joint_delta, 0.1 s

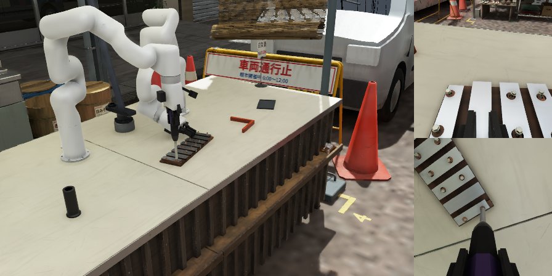R joints 27 0 -1 121 0 59 -44, 477 -127 204, 0 0 -100, 94 -34 0, 28. L joints 76 21 -6 148 -89 65 168, 359 92 41, 90 24 -37, 26 -96 0, 13. Camera 1492 -1143 757, -58 70 -41, 78 63 -3

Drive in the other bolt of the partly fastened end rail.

R499501500497503504498472 L495507499500491487507499
